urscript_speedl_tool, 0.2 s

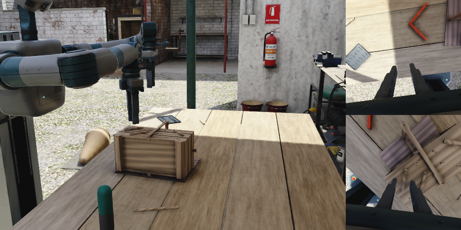R -158 375 1312, 0 100 0, 44 0 -90, 36. L -112 307 1689, 0 100 1, -23 0 -97, 36. Base. Camera 1329, 0 26 96, 100 2 0

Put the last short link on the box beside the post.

speedl(in_tool([0.001, 0.002, -0.005, 0.00, 0.00, 0.00]), a=5) # right
rq_move(184) # right
speedl(in_tool([0.000, 0.000, 0.000, 0.00, 0.00, 0.00]), a=5) # left
rq_move(184) # left
set_base([0.000, 0.000, 0.00])
